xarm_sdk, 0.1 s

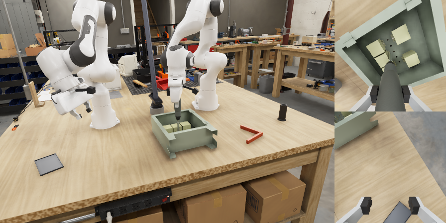R 479 -429 250, 22 37 -90, 86 -50 0, 62. L 385 21 191, 0 -1 -100, 90 -44 0, 37. Camera 1413 -333 582, -89 26 -37, 30 95 -5
right.set_servo_cartesian([478.6, -428.5, 249.7, -180.0, -25.7, 59.9])
right.set_gripper_position(660)
left.set_servo_cartesian([385.2, 20.8, 191.4, 179.9, 0.4, 63.8])
left.set_gripper_position(390)

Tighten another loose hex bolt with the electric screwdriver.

right.set_servo_cartesian([478.6, -428.5, 249.7, -180.0, -25.6, 59.9])
left.set_servo_cartesian([383.0, 20.5, 188.4, 179.9, 0.4, 63.8])
left.set_gripper_position(288)
